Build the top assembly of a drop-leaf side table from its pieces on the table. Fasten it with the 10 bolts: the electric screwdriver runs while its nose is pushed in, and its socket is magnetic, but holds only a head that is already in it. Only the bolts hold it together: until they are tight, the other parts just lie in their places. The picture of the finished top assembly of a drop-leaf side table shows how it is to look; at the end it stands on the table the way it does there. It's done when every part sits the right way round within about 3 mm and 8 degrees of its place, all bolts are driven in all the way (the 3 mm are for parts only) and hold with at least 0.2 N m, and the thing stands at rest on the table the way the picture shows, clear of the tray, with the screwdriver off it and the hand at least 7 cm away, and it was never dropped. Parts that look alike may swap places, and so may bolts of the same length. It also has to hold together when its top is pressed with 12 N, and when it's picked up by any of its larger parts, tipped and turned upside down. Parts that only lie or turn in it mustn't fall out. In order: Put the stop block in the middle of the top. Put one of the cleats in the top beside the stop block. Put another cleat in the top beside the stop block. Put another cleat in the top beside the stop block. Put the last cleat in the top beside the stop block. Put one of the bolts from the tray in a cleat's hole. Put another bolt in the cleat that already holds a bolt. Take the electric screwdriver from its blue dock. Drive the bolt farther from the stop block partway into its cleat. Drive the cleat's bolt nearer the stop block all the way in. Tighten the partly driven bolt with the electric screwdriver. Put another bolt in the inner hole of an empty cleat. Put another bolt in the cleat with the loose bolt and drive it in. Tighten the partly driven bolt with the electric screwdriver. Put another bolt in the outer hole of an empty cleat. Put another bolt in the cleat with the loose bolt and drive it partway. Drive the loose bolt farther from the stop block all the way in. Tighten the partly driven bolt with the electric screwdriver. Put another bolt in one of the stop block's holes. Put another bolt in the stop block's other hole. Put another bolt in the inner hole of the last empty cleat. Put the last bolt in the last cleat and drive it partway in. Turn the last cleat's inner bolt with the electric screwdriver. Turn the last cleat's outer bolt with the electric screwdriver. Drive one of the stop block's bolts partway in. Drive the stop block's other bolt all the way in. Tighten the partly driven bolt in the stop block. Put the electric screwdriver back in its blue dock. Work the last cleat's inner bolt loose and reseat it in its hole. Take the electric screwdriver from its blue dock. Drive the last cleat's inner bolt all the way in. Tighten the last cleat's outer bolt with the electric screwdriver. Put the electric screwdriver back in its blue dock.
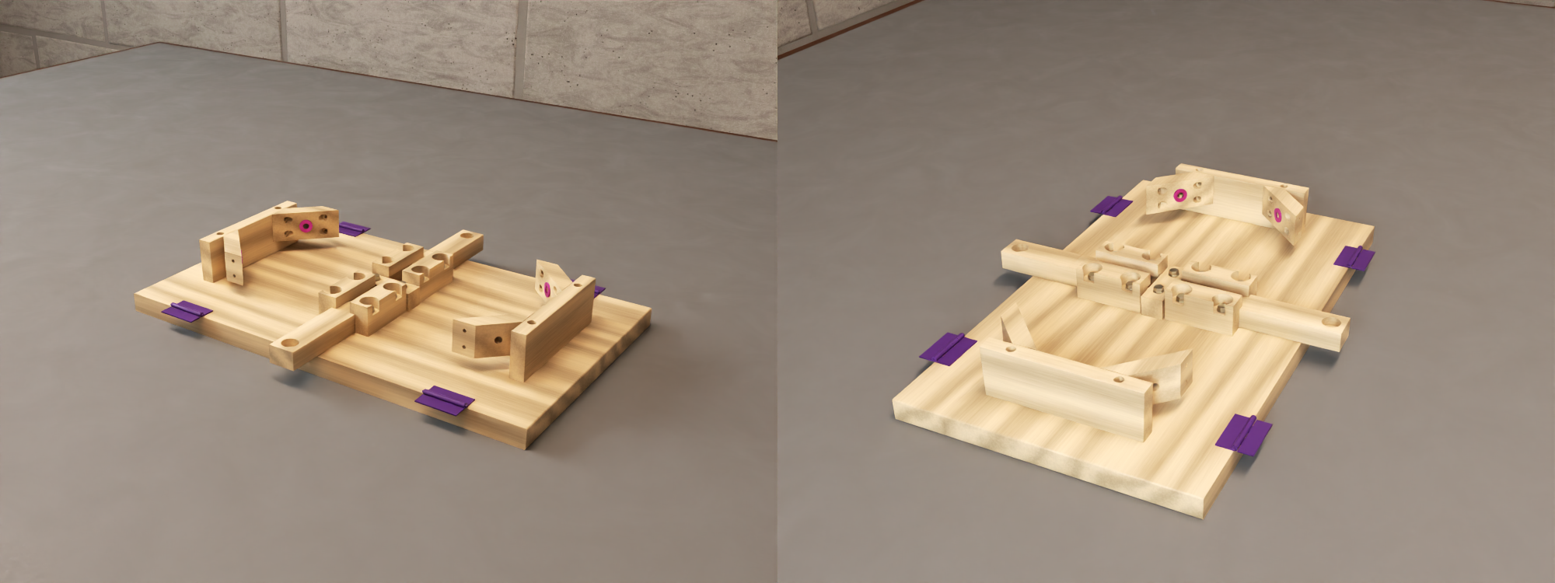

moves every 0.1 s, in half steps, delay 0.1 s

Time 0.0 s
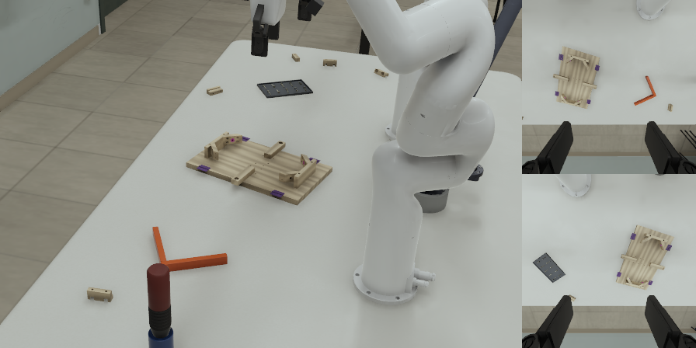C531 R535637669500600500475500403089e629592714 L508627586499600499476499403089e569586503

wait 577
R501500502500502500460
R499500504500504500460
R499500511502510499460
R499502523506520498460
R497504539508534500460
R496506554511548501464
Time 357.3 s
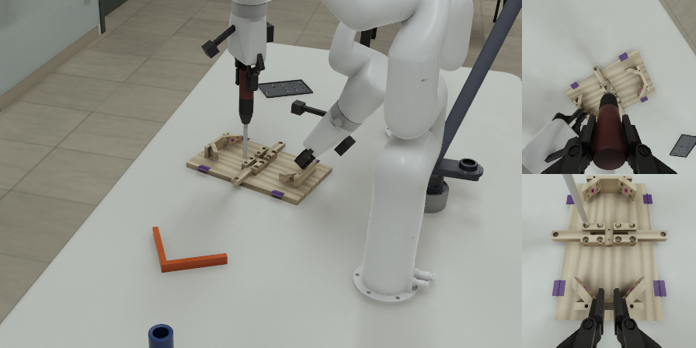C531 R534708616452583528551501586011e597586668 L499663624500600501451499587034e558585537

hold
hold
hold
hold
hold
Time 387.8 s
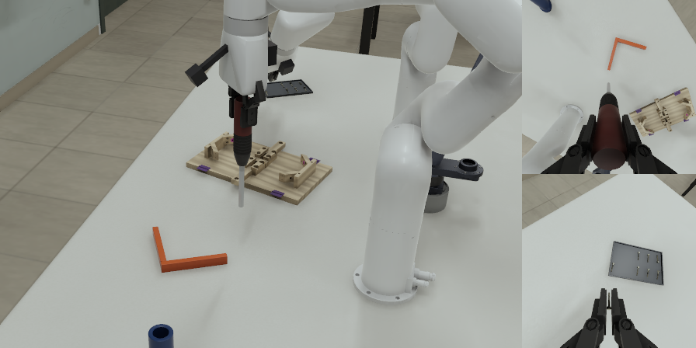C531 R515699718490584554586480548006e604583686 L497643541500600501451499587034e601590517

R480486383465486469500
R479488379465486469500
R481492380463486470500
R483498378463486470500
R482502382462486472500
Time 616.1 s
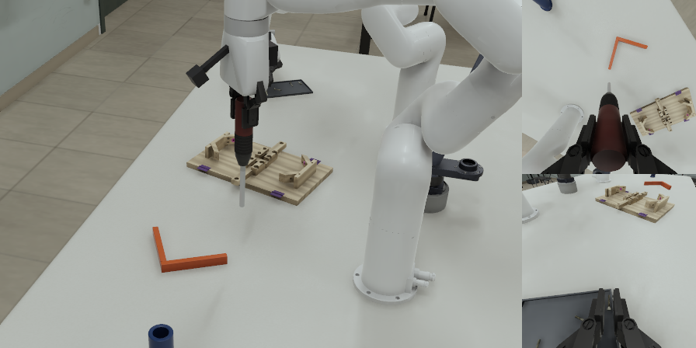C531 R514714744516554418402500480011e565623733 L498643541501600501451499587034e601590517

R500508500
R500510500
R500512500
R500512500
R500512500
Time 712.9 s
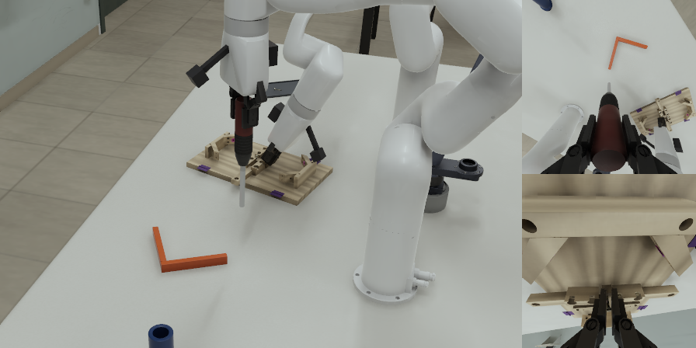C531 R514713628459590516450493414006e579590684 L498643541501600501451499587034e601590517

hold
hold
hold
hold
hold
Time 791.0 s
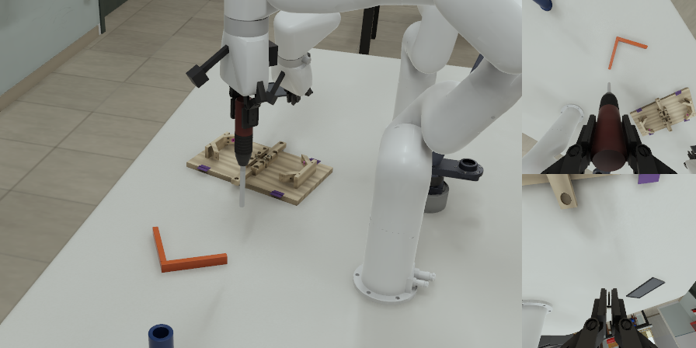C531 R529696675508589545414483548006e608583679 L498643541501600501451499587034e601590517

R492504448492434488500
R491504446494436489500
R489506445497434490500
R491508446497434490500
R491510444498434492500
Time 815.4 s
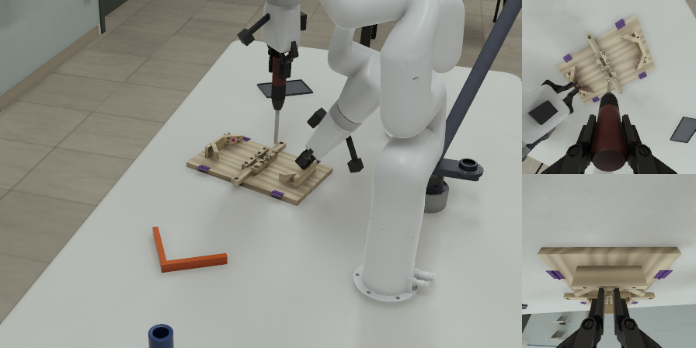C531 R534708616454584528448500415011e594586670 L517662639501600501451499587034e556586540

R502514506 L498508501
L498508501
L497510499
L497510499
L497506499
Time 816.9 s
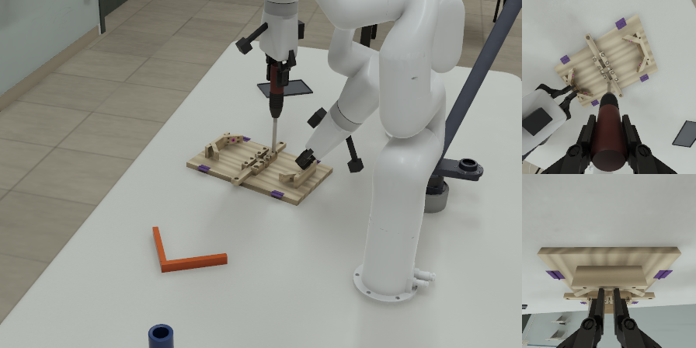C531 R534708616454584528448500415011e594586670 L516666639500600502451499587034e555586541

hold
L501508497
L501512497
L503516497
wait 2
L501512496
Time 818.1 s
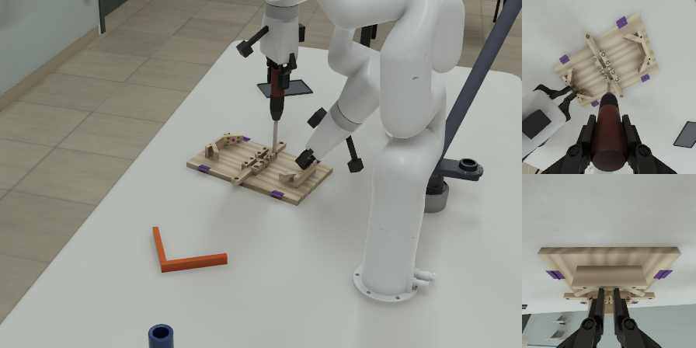C531 R534708616454584528448500415011e594586670 L517668638500600502451499587034e556586540

hold
hold
hold
hold
hold
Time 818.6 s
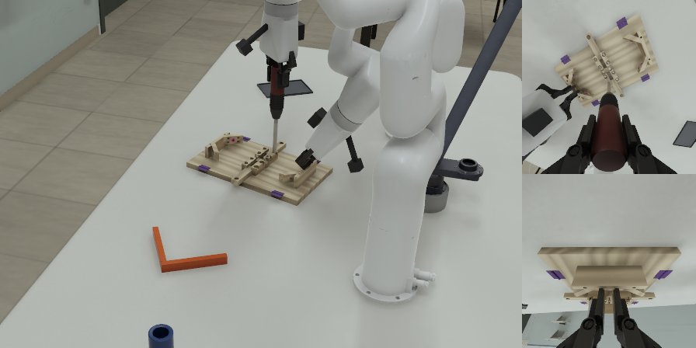C531 R534708616454584528448500415011e594586670 L517667638501600501451499587034e556586540

R500502500
L500500500
R501504502 L501498502
R501506502 L501496502
hold
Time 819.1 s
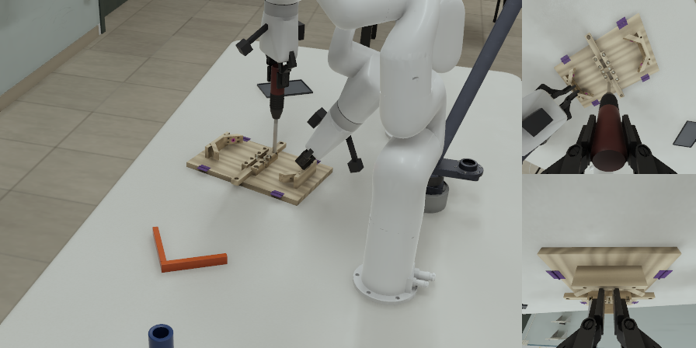C531 R534708616453584528448500415011e594586670 L517667638501600501451499587034e556586540

R501508502
hold
R501510504
L500496500
hold
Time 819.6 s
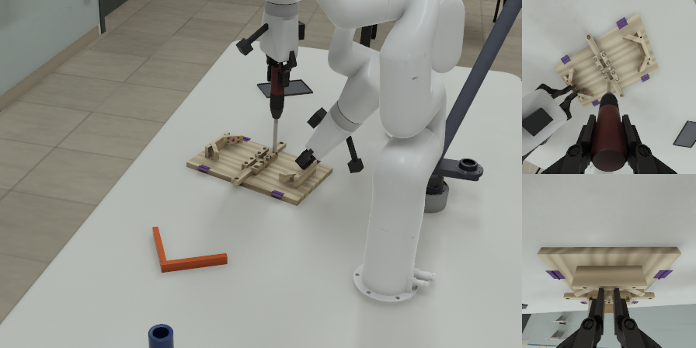C531 R534708616453584528448500415011e594586670 L517667638501600501451499587034e556586540

hold
hold
hold
hold
hold
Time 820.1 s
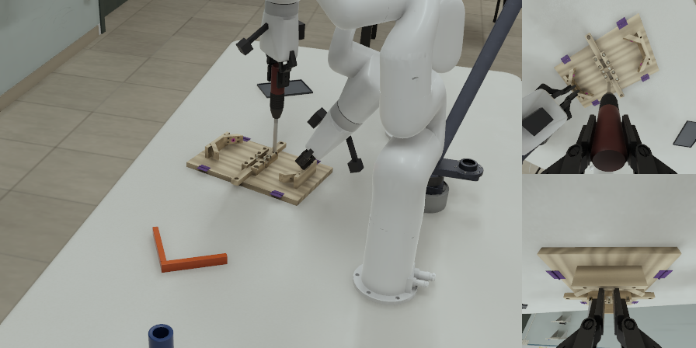C531 R534708616453584528448500415011e594586670 L517666638501600501451499587034e556586540

hold
hold
hold
hold
hold
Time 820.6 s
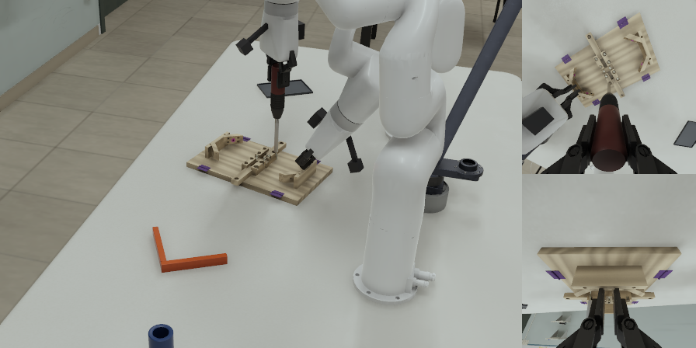C531 R534708616453584528448500415011e594586670 L517666638501600501451500587034e555586541

hold
hold
hold
hold
hold
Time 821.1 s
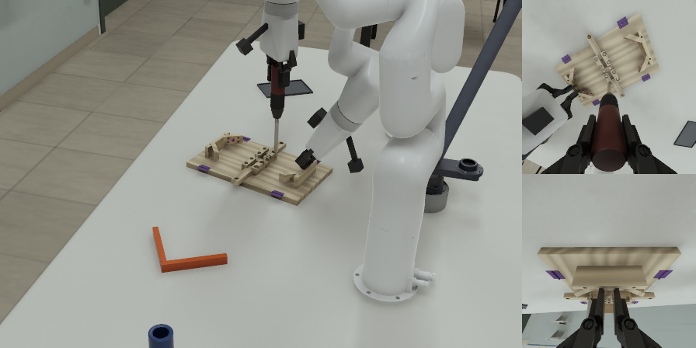C531 R534708616453584528448500415011e594586670 L517666638501600501451500587034e555586541

hold
hold
L501496502
R501512504
L501494502
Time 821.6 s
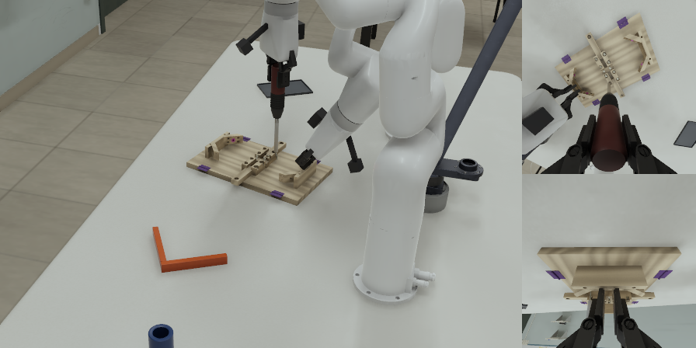C531 R534708616453584528448500415011e594586670 L517666638501600501451500587034e555586541

R502512506 L500496500
R502514506 L498500501
L497504499
L499504498
L501504497
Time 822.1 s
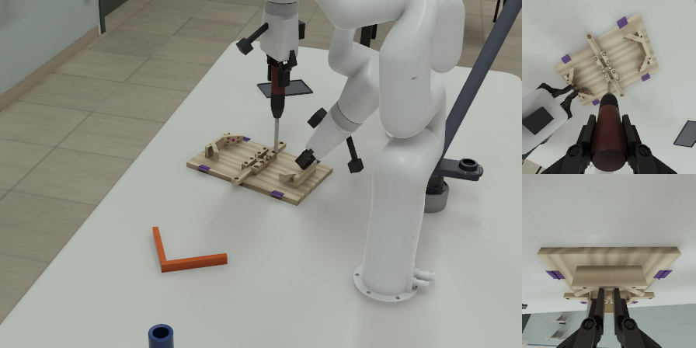C531 R534708616453584528448500415011e594586670 L517667638501600501451500587034e555586540

L502508499
L501514497
L501516497
L501516497
L501514497
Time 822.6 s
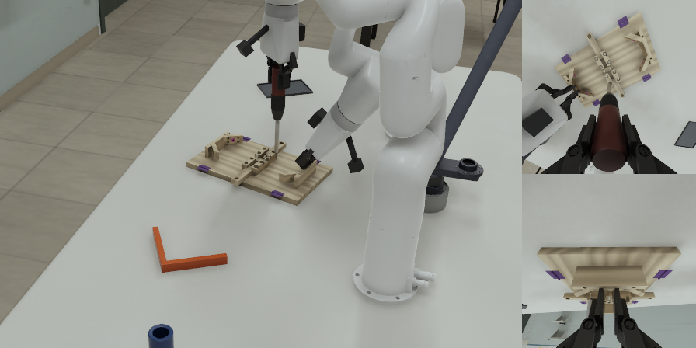C531 R534708616453584528448500415011e594586670 L517668638501600501451500587034e555586541

L501514497
hold
hold
hold
hold
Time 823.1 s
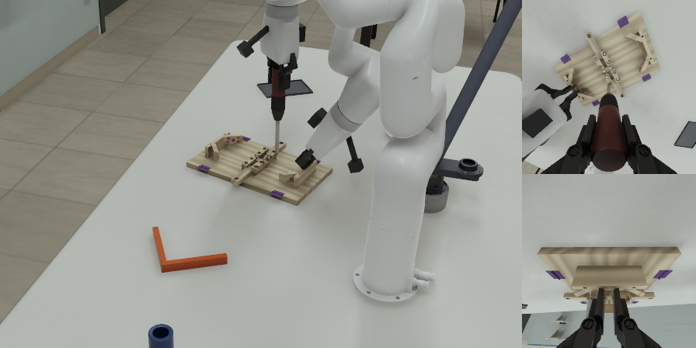C531 R534708616453584528448500415011e594586670 L517668638501600502450499587034e556586540

L503514495
hold
hold
hold
hold
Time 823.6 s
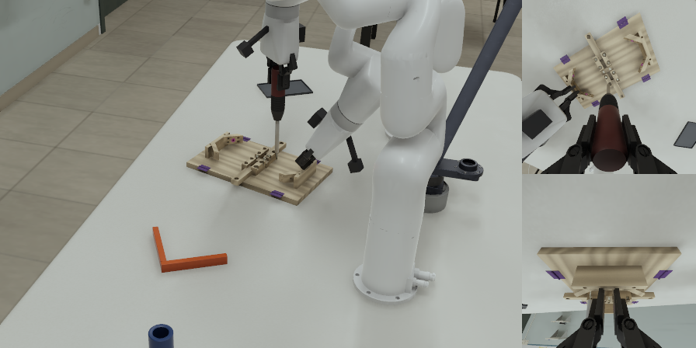C531 R534708616453584528448500415011e594586670 L517668638500600502450499587034e556586540

hold
L501516497
hold
hold
hold
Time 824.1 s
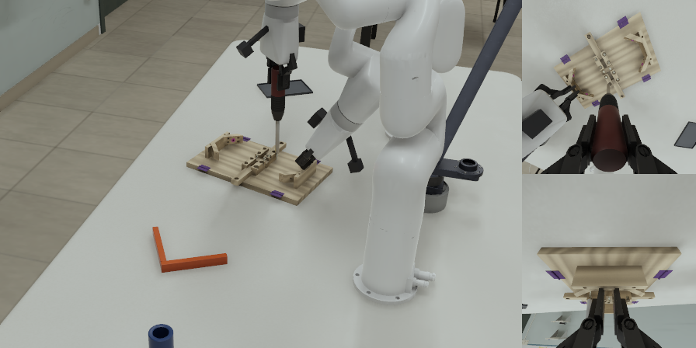C531 R534708616453584528448500415011e594586670 L517668638501600501450499587034e556586540

L503514497
R500500500500500500500 L501498497
hold
hold
hold
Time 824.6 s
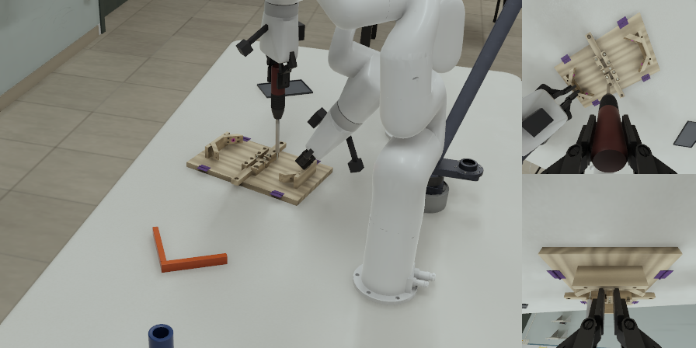C531 R534708616453584528448500415011e594586670 L517667638501600502450499587034e556586540

hold
hold
hold
L504504499
R500502500 L504502499
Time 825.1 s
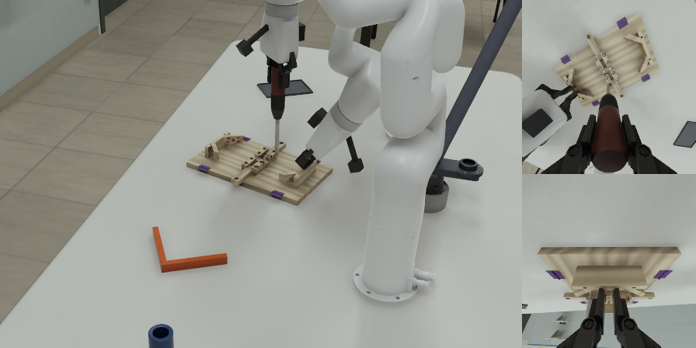C531 R534708616453584528448500415011e594586670 L517667638501600502451499587034e556586540

R501504502 L504500501
L503498501
R503506501
R503508501 L500496500
hold
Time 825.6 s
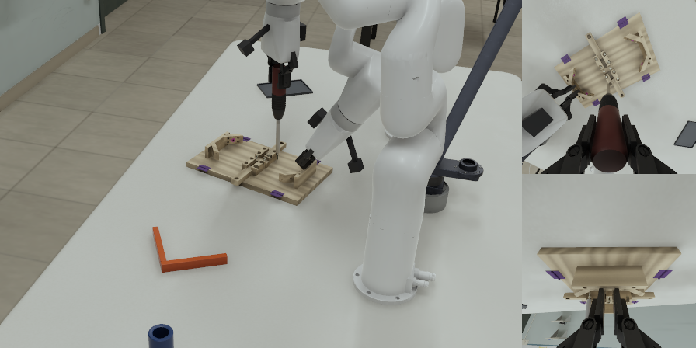C531 R534708616453584528448500415011e594586670 L518667638500600501451499587034e556586540

hold
hold
R503508503
hold
hold
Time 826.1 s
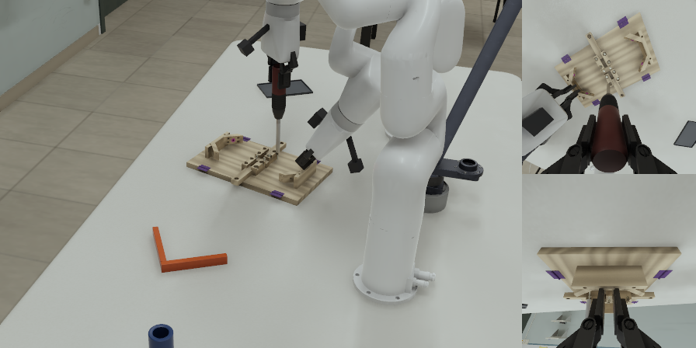C531 R534708616453584528448500415011e594586670 L517667638501600501451499587034e556586540

hold
hold
hold
hold
hold
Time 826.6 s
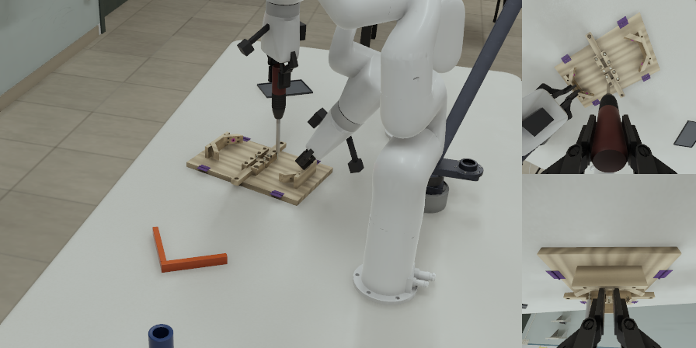C531 R534708616453584528448500415011e594586670 L517667638501600501451499587034e556586540

hold
hold
hold
hold
hold
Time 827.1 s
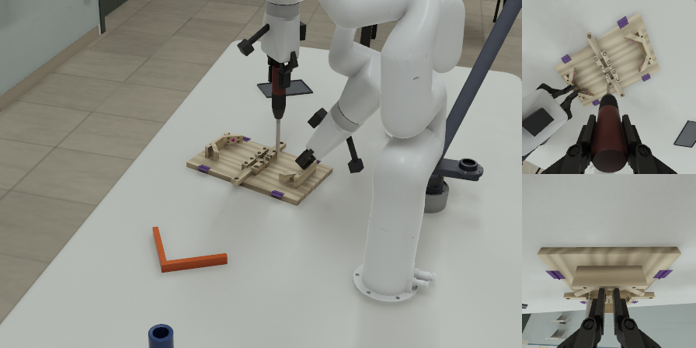C531 R534708616453584528448500415011e594586670 L517667638501600501451499587034e556586540

hold
hold
hold
hold
hold
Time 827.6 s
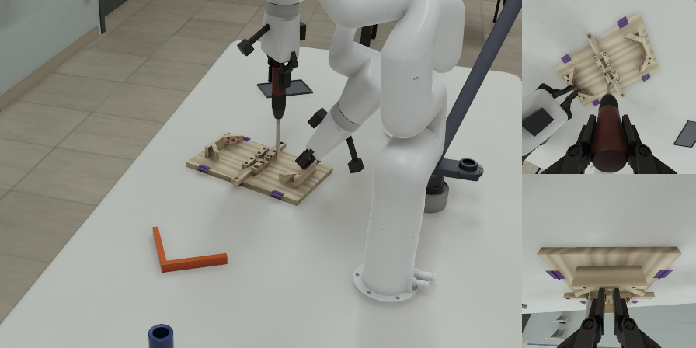C531 R534708616453584528448500415011e594586670 L517667638501600501451499587034e556586540

hold
hold
hold
hold
hold
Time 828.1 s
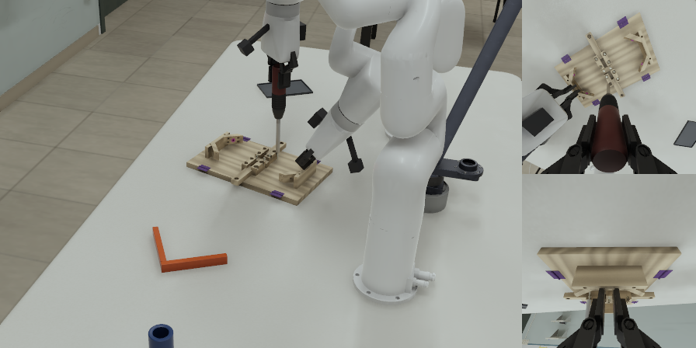C531 R534708616453584528448500415011e594586670 L517667638501600501451499587034e556586540

hold
hold
hold
hold
hold
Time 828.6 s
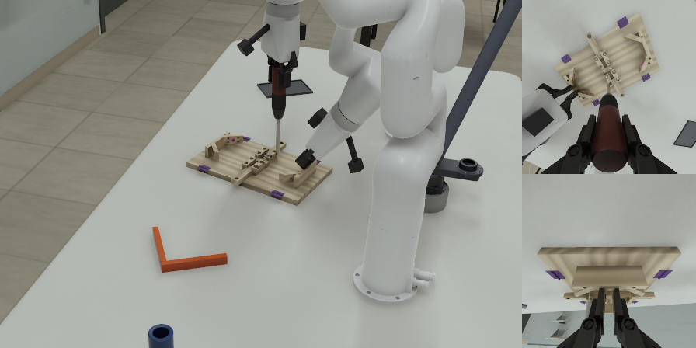C531 R534708616453584528448500415011e594586670 L517667638501600501451499587034e556586540

hold
hold
hold
hold
hold
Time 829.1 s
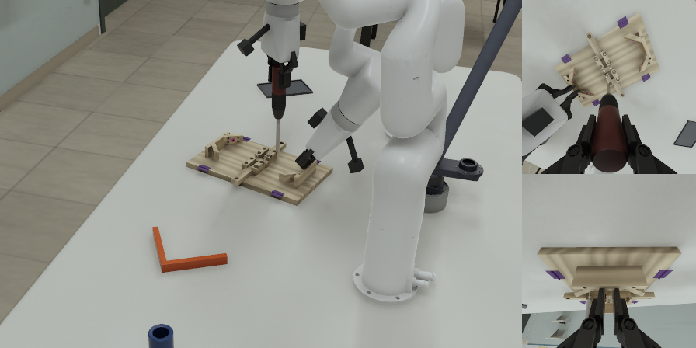C531 R534708616453584528448500415011e594586670 L517667638501600501451499587034e556586540

hold
hold
hold
hold
hold
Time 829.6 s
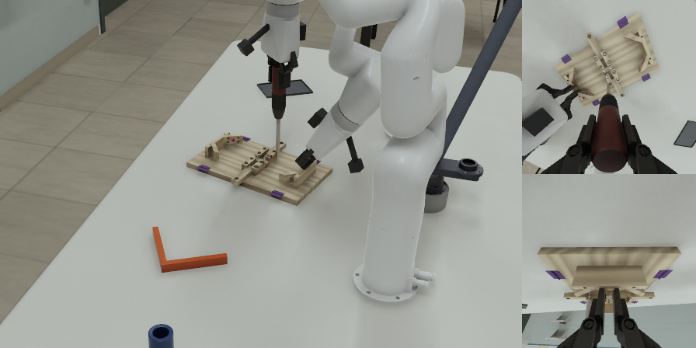C531 R534708616453584528448500415011e594586670 L517667638501600501451499587034e556586540

hold
hold
hold
hold
hold
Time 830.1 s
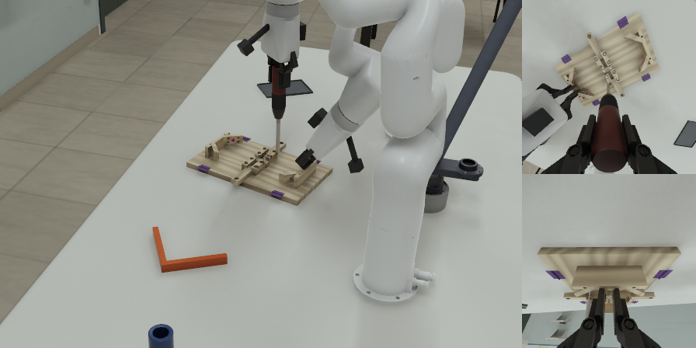C531 R534708616453584528448500415011e594586670 L517667638501600501451499587034e556586540

hold
hold
hold
hold
hold
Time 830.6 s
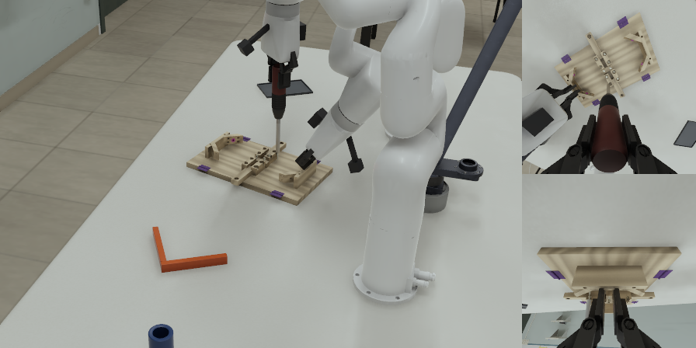C531 R534708616453584528448500415011e594586670 L517667638501600501451499587034e556586540

hold
hold
hold
hold
hold
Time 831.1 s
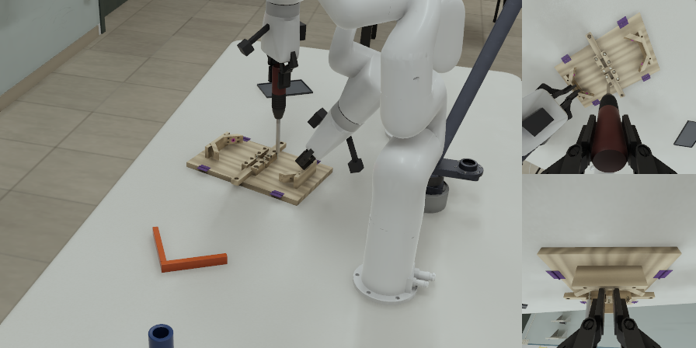C531 R534708616453584528448500415011e594586670 L517667638501600501451499587034e556586540

hold
hold
hold
hold
hold
